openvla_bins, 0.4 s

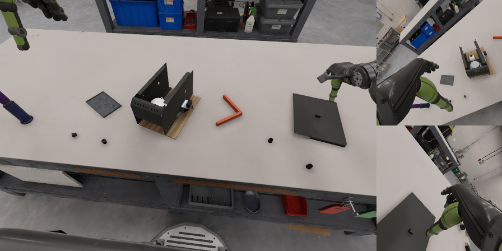R 540 -151 673, 28 41 87, 13 -91 39, 72, tips 15 -12 123, 15 105 124, 6 44 74, -10 40 66, -21 39 59. L -278 -188 335, 0 60 80, -11 79 -60, 96, tips 15 12 123, 21 -106 124, 4 -106 125, -13 -107 122, -28 -104 102. Base. Head 6 53. Camera 594, 0 -60 -80

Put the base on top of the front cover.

146 173 148 106 111 170 191 128 128 128 128 128 128 128 128 128 128 128 128 128 128 128 128 128 128 128 128 128 255 128 128 128 128 128 128 128 128 128 128 128 128 128 128 128 128 128 128 128 128
